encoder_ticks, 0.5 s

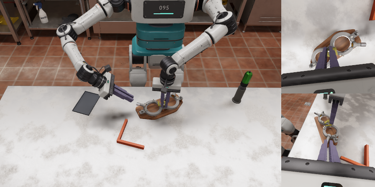R joints 52 58 -60 91 -63 66 -72, 475 -171 95, 2 76 -65, 100 -3 0, 8. L joints 101 3 -120 76 -70 66 58, 489 -1 61, 0 0 -100, -12 -99 0, 9. Torso joints 322. Base. Camera 1245 -138 984, -67 2 -74, 2 100 0
2643,2705,1362,3085,1335,2794,1233,8,3200,2085,688,2909,1247,2801,2713,9,322,0,0,2048

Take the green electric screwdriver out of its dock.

2643,2705,1362,3085,1335,2794,1233,9,3214,2094,695,2921,1252,2811,2712,13,322,0,0,2048
